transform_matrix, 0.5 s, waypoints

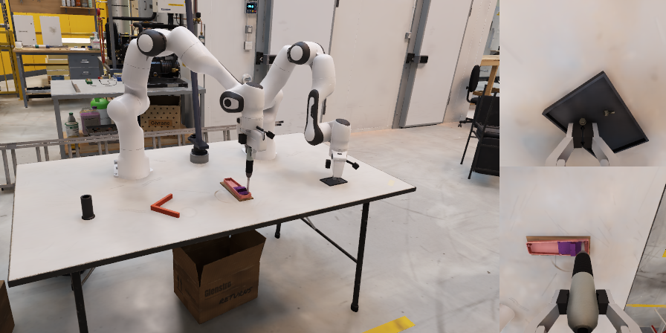R 493 37 210, 0 0 -100, 100 0 0, 30. L 486 528 19, 0 0 -100, 82 -58 0, 2. Camera 1811 -701 746, -81 45 -37, 47 88 5
right matrix: -0.001 1.000 -0.003 0.493 1.000 0.001 -0.003 0.037 -0.003 -0.003 -1.000 0.210; gripper: 0.030
left matrix: 0.576 0.817 -0.005 0.486 0.817 -0.577 -0.001 0.528 -0.004 -0.003 -1.000 0.019; gripper: 0.002

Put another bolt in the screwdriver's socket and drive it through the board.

right matrix: -0.001 1.000 -0.003 0.493 1.000 0.001 -0.003 0.036 -0.003 -0.003 -1.000 0.211; gripper: 0.020
left matrix: 0.196 0.981 -0.005 0.483 0.974 -0.195 -0.114 0.476 -0.112 0.018 -0.994 0.083; gripper: 0.000
